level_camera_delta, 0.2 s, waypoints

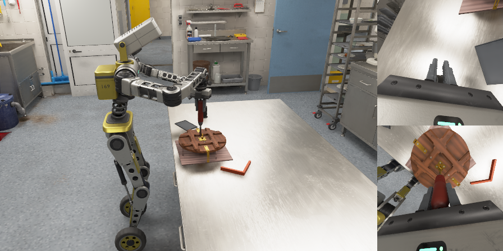R 58 651 1621, 0 100 0, 92 0 -40, 31. L 80 788 2091, 60 64 -48, -80 54 -27, 14. Base. Camera 926, -1 42 91, 100 1 0

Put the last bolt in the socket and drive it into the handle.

R501506499500500500469 L500500500500500500500 B500500500
